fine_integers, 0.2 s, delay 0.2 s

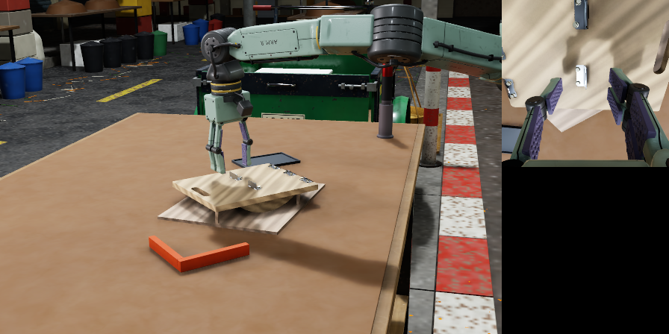R 822 151 82, -4 -2 -100, 68 73 -5, 58. Base. Camera 386 1511 483, 27 -92 -28, -96 -27 -2
82154,15134,8196,-11338,-28931,561,5796,0,0,0

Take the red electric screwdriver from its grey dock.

81745,14160,10674,-12026,-28641,551,6295,2,-4,-1
